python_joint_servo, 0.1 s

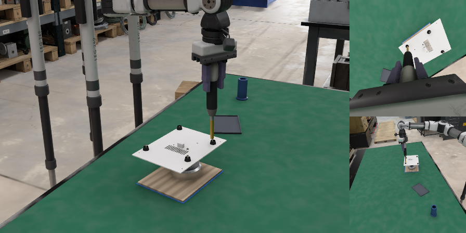R joints 73 99 -88 66 -82 96 23, 724 -408 271, -1 1 -100, -50 -86 0, 34. Torso joints 677. Base. Camera 1157 -1436 670, -43 81 -40, 88 47 -1
arm.servo_j([1.282, 1.729, -1.535, 1.148, -1.434, 1.678, 0.403])
arm.gripper.move(0.034)
torso.move(0.677)
base.move(0.000, 0.000, 0.000)

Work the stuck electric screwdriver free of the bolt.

arm.servo_j([1.259, 1.731, -1.541, 1.107, -1.429, 1.696, 0.386])
arm.gripper.move(0.000)
